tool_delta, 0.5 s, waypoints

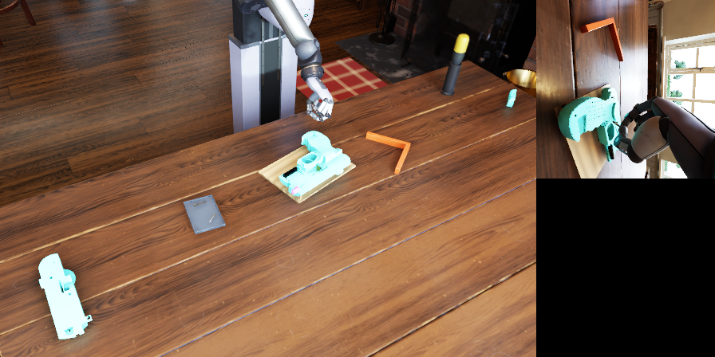R 136 777 1116, -34 85 -41, 77 0 -64, 0, tips 15 35 90, 17 45 91, 5 38 53, -8 36 47. Base. Camera 884, 1 67 74, 100 -1 0

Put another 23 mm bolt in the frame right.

R495507498492480486500t500503498i500497498m500500501r500500501 B500500500
